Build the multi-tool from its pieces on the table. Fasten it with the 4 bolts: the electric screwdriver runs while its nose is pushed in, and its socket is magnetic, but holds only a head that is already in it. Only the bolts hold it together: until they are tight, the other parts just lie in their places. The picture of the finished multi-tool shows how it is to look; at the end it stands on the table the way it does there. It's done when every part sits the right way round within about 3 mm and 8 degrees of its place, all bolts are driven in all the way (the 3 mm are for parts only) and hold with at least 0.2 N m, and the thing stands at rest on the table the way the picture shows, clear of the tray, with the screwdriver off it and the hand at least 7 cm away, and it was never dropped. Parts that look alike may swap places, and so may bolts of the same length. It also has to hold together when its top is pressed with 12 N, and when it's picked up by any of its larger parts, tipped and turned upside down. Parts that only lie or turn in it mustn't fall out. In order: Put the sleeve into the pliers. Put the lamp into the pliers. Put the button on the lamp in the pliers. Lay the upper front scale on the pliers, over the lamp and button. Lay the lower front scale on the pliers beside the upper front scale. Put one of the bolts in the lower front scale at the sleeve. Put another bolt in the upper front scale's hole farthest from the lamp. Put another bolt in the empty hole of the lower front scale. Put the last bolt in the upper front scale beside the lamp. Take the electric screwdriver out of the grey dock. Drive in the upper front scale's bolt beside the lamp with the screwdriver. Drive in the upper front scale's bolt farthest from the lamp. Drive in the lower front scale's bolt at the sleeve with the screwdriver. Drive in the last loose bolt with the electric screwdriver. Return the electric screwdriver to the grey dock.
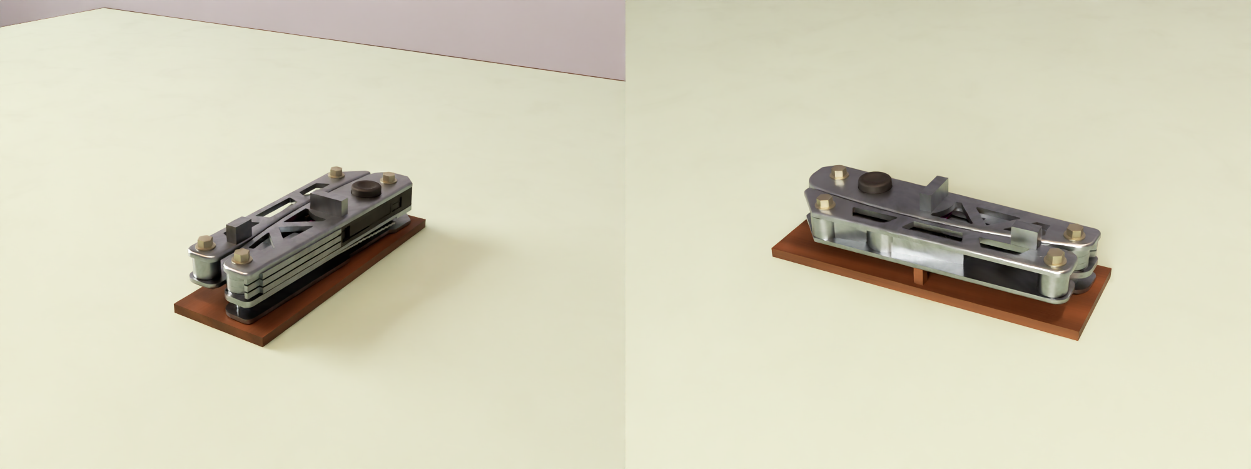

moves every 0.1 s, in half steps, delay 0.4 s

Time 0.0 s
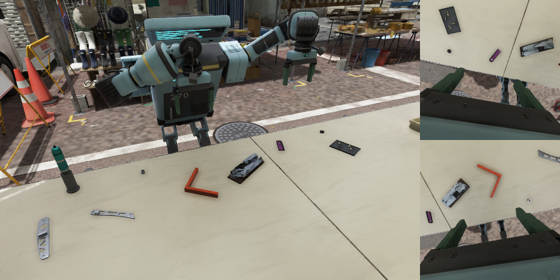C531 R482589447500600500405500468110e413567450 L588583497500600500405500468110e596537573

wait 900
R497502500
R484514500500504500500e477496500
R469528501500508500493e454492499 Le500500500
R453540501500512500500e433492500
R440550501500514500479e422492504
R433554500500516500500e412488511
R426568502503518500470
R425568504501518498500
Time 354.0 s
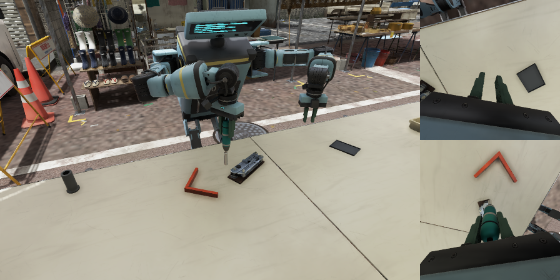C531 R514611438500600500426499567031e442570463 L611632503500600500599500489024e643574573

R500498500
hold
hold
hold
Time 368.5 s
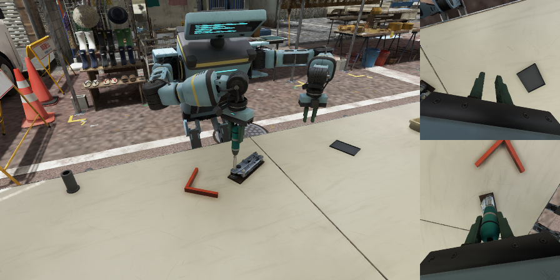C531 R519618441500600500426500567031e447578462 L611632503500600500599500489024e643574573

R500512500
hold
R500512500
hold
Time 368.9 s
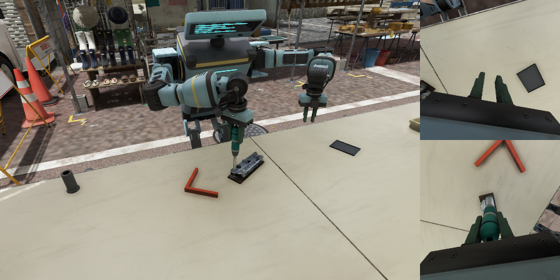C531 R519618441500600500426500567031e447579462 L611632503500600500599500489024e643574573

R500512500
R500512500
R500514500
hold
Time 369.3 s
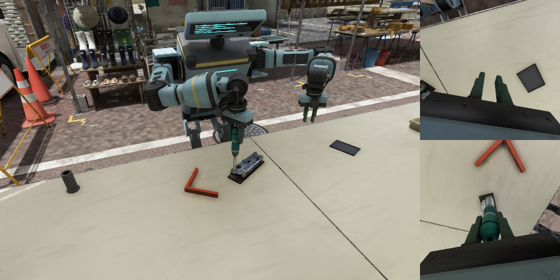C531 R519619441500600500426500567031e447579462 L611632503500600500599500489024e643574573

hold
hold
R500514500
hold
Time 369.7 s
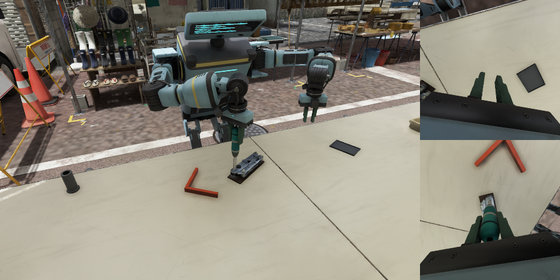C531 R519619441500600500426500567031e447579462 L611632503500600500599500489024e643574573

hold
hold
hold
hold
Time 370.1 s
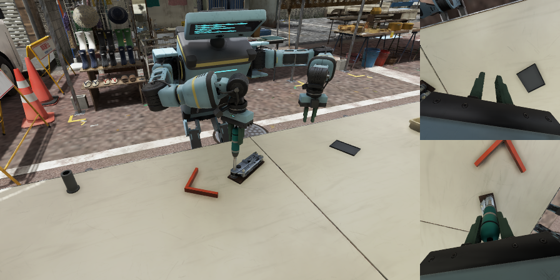C531 R519619441500600499426500567031e447579462 L611632503500600500599500489024e643574573

hold
R500512500
hold
R500514500
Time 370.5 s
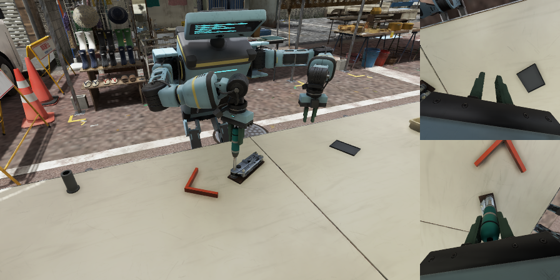C531 R519619441500600500426500567031e447579462 L611632503500600500599500489024e643574573

hold
hold
R500514500
hold
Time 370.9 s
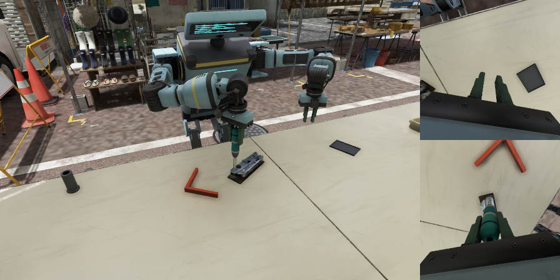C531 R519620441500600500426500567031e447579462 L611632503500600500599500489024e643574573

hold
hold
hold
Re506540502
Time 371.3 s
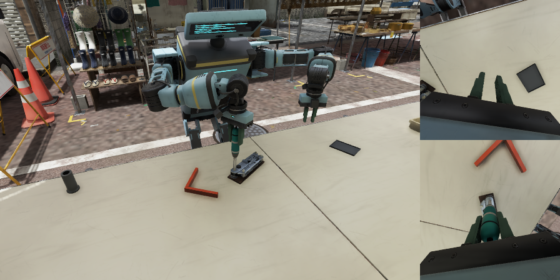C531 R519620441500600500426500567031e447579462 L611632503500600500599500489024e643574573

hold
hold
hold
hold
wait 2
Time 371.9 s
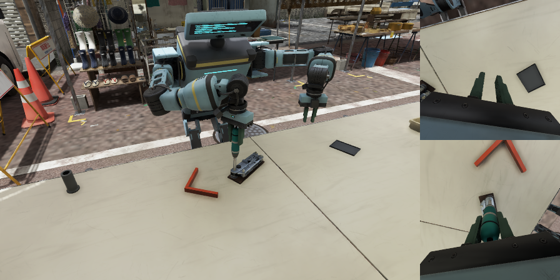C531 R519620441500600500426500567031e448583463 L611632503500600500599500488024e643574573

hold
hold
hold
hold
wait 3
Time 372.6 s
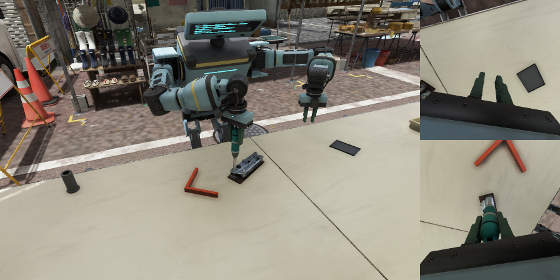C531 R519620441500600500426500567031e448583463 L611632503500600500599500489024e643574573

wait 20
R500508500
R500492500e496480499
R506472505e500456497
R519456521e512444502
R539446541
R556458555e543458507
R563486566e549466509
R566490568
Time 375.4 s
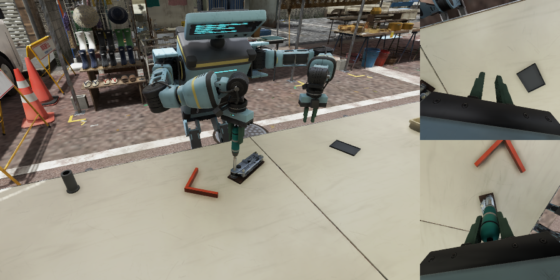C531 R520616442499600500426499567031e448576463 L611632503500600500599500488024e643574573

R561498564
R550516553
R538518538e534502509
R522520523
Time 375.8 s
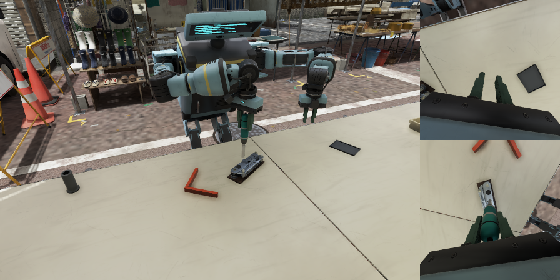C531 R532609454500600500426500567031e459569465 L611631503500600500599500489024e643574573

R510516510
hold
hold
hold
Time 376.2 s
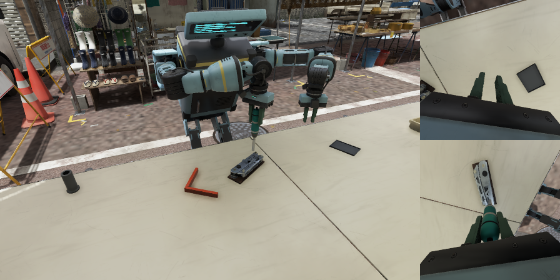C531 R542612465500600500426500567031e467570467 L611632503500600500599500489024e643574573

hold
hold
hold
hold
hold
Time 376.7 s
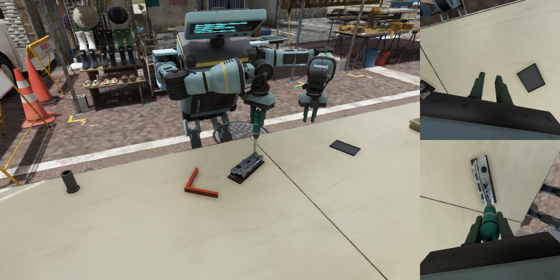C531 R543614465500600500426500567031e467571467 L611632503500600500599500489024e643574573

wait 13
R502498501
R503500505
R505502507
R507502508
R508502509
R508502509
R505502507
R500504503
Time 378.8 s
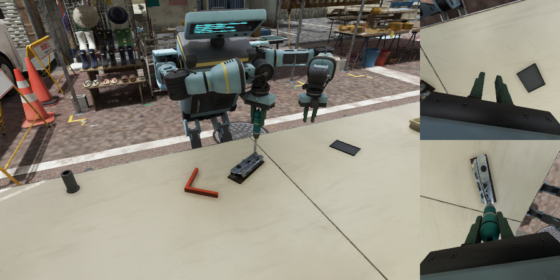C531 R544614466500600500426500567031e468571467 L611632503500600500599500489024e643574573

hold
R500500500
hold
hold
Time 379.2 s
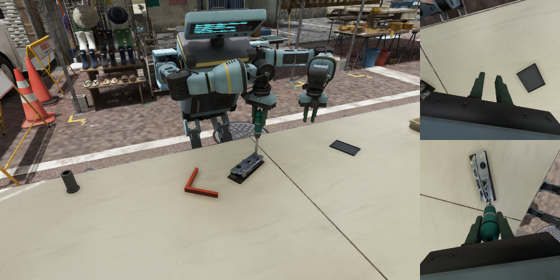C531 R545615468500600500426500567031e469571467 L611632503500600500599500489024e643574573

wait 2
R500502500
R500508500
R500512500
R500514500
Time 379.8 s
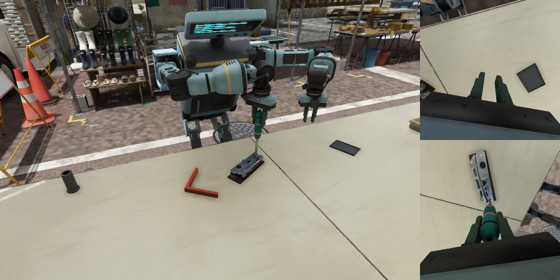C531 R545616468500600500426500567031e469572467 L611632503500600500599500489024e643574573

R500514500
hold
R500510500
R498512499
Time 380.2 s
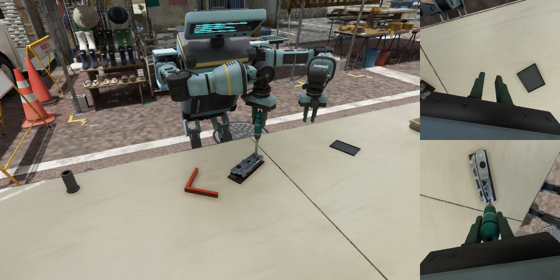C531 R545617468500600500426500567031e469572467 L611632503500600500599500489024e643574573

R500510500
R500510500
R500510500
R500512500
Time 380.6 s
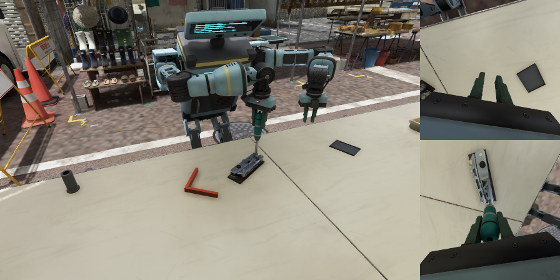C531 R545618468500600500426500567031e469573467 L611632503500600500599500489024e643574573

R500512500
hold
R500512500
hold
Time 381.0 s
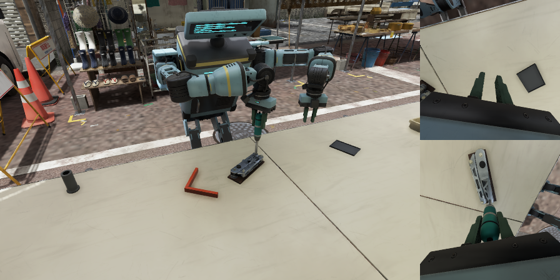C531 R545618468500600500426500567031e469573467 L611632503500600500599500489024e643574573

R500512500
hold
hold
hold
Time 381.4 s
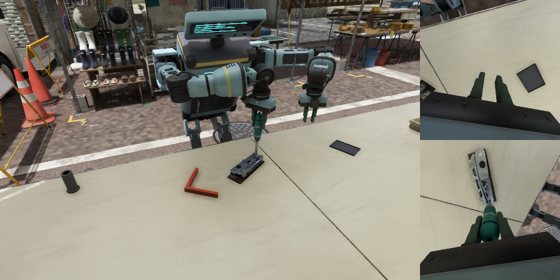C531 R545619468500600500426500567031e469574467 L611632503500600500599500489024e643574573

hold
R500510500
hold
hold
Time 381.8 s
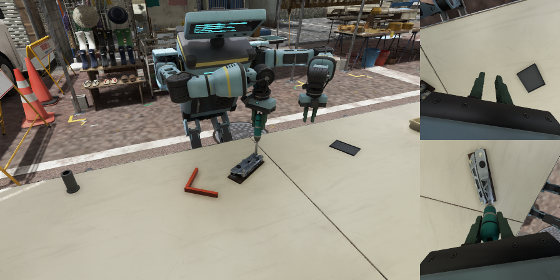C531 R545619468500600500426500567031e469574467 L611632503500600500599500489024e643574573

R500510500
R500512500
R500512500
R500512500
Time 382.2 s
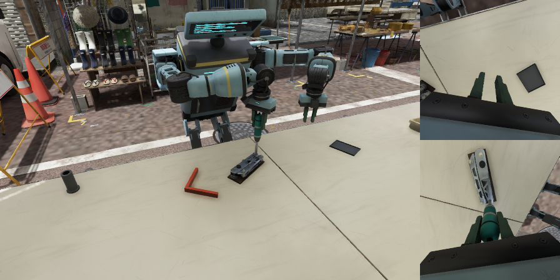C531 R545619468500600500426500567031e469574467 L611632503500600500599500489024e643574573

R500512500
R500512500
R500512500
hold
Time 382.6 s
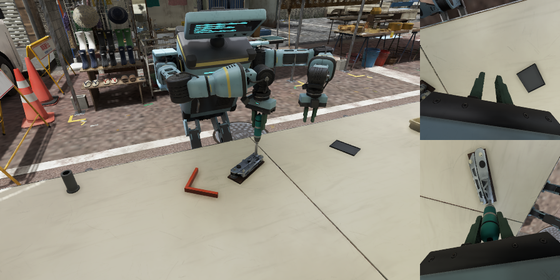C531 R545620468500600500426500567031e469574467 L611632503500600500599500489024e643574573

R500512500
hold
Re504542501
hold
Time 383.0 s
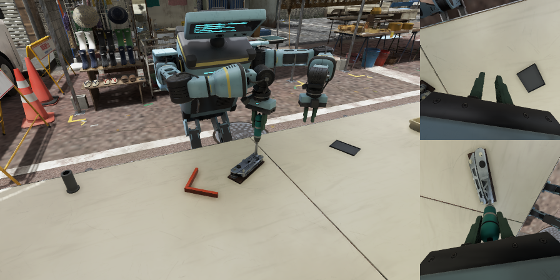C531 R545620468500600500425500566031e469574467 L611632503500600500599500489024e643574573

hold
hold
hold
hold
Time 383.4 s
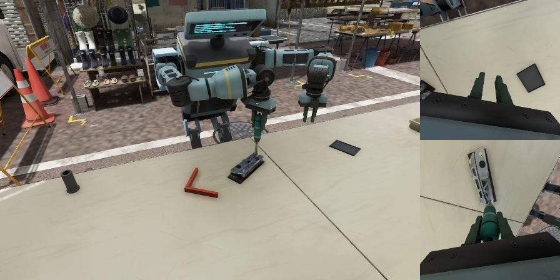C531 R545620468500600499426500567031e469578467 L611632503500600500599500489024e643574573

hold
hold
hold
hold
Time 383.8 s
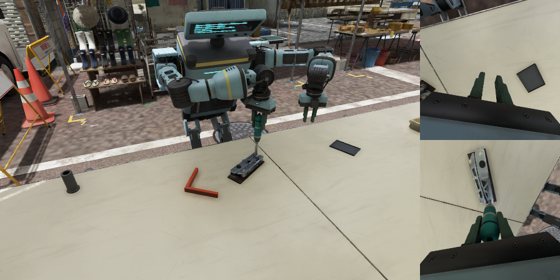C531 R545620468500600500426500567031e469579467 L611632503500600500599500489024e643574573

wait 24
R500508500
R500496500
R500476500
R501454498e503464503
R502434494e505440504
R510444478
R516470464
R513502467
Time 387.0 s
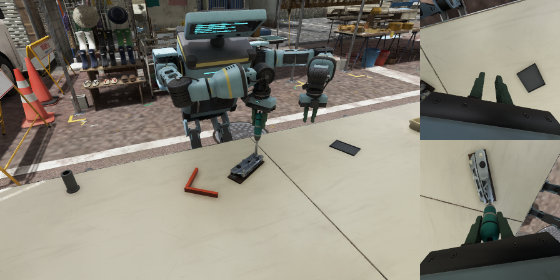C531 R545615468500600500426500567031e470575467 L611632503500600500599500489024e643573573

R506530479
R503534493
R501524498e498506499
hold
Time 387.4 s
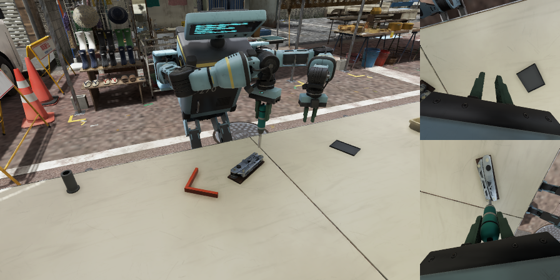C531 R548608462500600500426500567031e473569469 L611632503500600500599500489024e643574573

R500500500
hold
hold
hold
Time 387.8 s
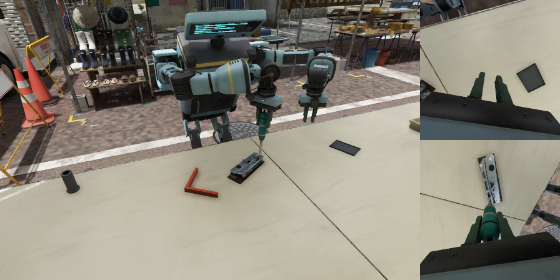C531 R548614461500600500426500567031e473571469 L611632503500600500599500489024e643574573

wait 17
R504500501
R509502502
R511502506
R511502506
R509502505
R507504503
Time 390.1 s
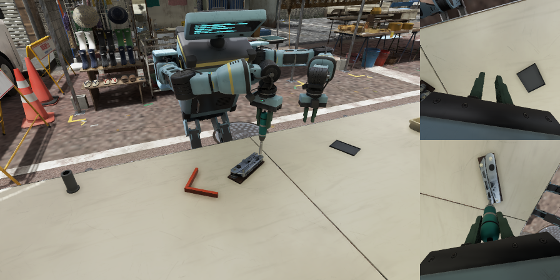C531 R549614461500600500426500567031e473571469 L611632503500600500599500489024e643574573

R503504503
R502504501
R500506500
R499506502
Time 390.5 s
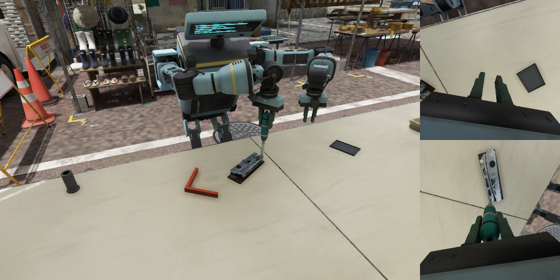C531 R551615462500600500426500567031e475572470 L611632503500600500599500489024e643574573

R499504502
R499504502
R496504502
R495504503
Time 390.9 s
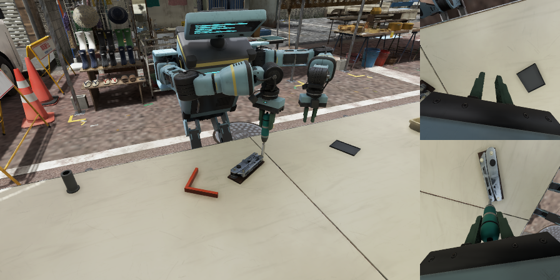C531 R551616462500600500426500567031e475573470 L611632503500600500599500489024e643574573

R495504503
R495504503
hold
R497502500
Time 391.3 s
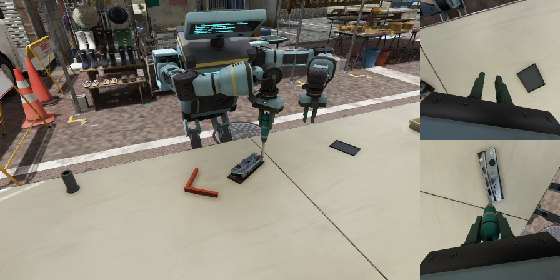C531 R551616462500600500426500567031e475573469 L611632503500600500599500489024e643574573

R500500500
R500498500
hold
R500496500
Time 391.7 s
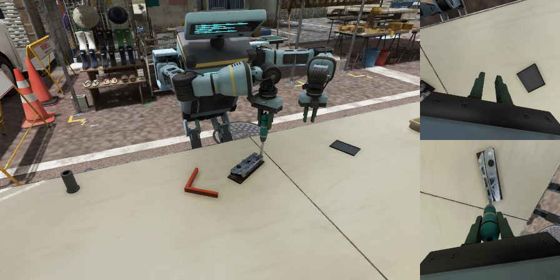C531 R550616463500600500426500567031e474573469 L611632503500600500599500489024e643574573

hold
hold
hold
hold
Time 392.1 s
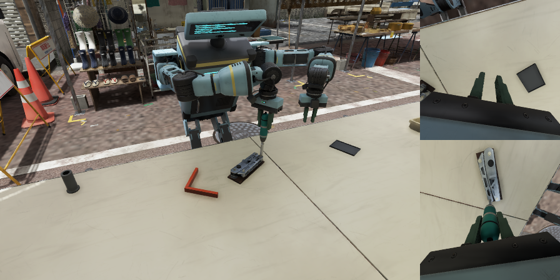C531 R550616463500600500426500567031e474573469 L611632503500600500599500489024e643574573

hold
R500502500
R500506500
R500510500
R500514500
hold
R498510499
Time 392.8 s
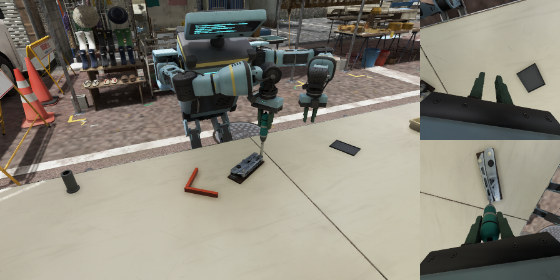C531 R550616463500600500426500567031e474573469 L611632503500600500599500489024e643574573

R500512500
hold
R498510499
R500508500
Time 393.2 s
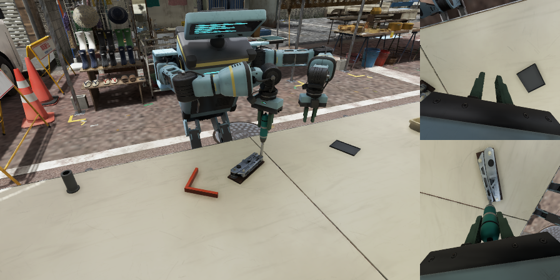C531 R550617463500600500426500567031e474574469 L611632503500600500599500489024e643574573

R500510500
R500512500
hold
hold
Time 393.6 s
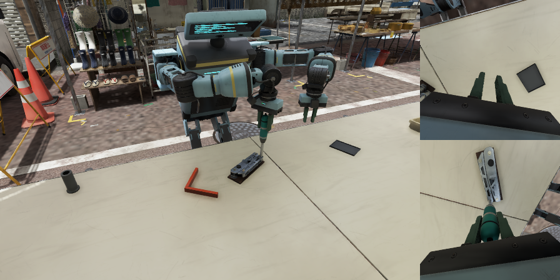C531 R550618463500600500426500567031e474574469 L611632503500600500599500489024e643574573

R501512498
hold
hold
R500512500
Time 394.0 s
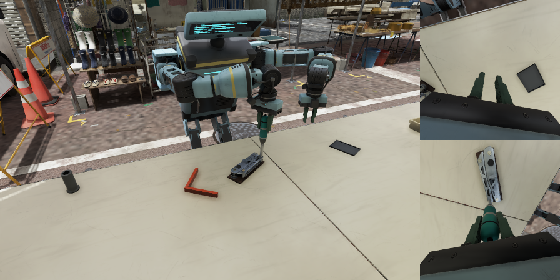C531 R550618463500600500426500567031e474574469 L611632503500600500599500489024e643574573

hold
hold
hold
hold
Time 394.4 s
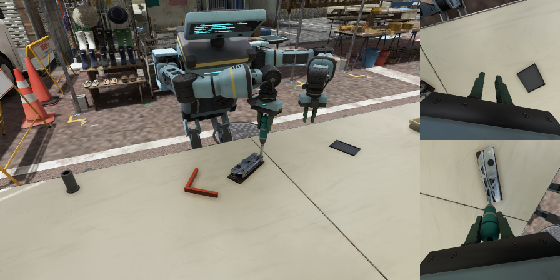C531 R550619463500600500426500567031e474575469 L611632503500600500599500489024e643574573

hold
hold
hold
R500512500
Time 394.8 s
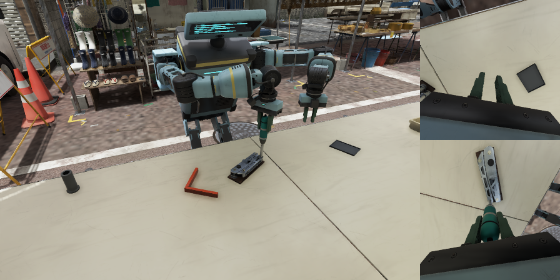C531 R550619463500600500426500567031e474575469 L611632503500600500599500489024e643574573

hold
R500512500
hold
R501512498
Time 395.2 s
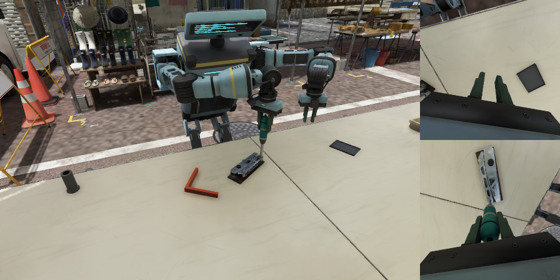C531 R550619463500600500426500567031e474575469 L611632503500600500599500489024e643574573

hold
R500512500
hold
hold
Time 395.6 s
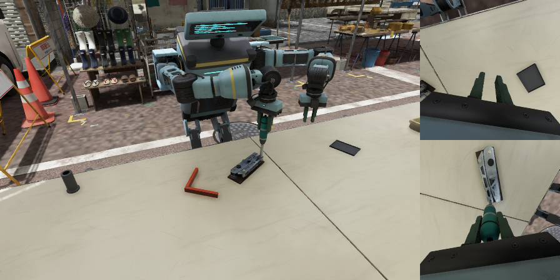C531 R550620463500600500426500567031e474575469 L611632503500600500599500489024e643574573

hold
Re504540501
hold
hold
